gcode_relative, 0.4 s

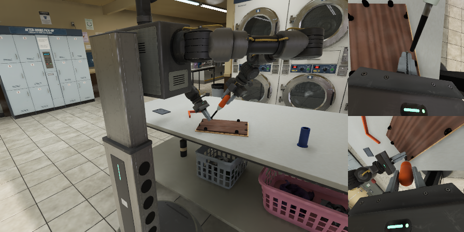R 454 -183 217, 0 58 -81, -18 -80 -57, 34. L 462 -71 77, 0 -66 -75, -100 0 0, 2. Base. Camera -520 -654 492, 70 63 -32, 66 -75 -5

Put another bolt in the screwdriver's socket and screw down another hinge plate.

T1 G91 G1 X8.5 Y0.0 Z-4.6 A0.0 B0.0 C0.0 S24.2
T2 G91 G1 X0.0 Y0.0 Z0.0 A0.0 B0.0 C0.0 S0.3
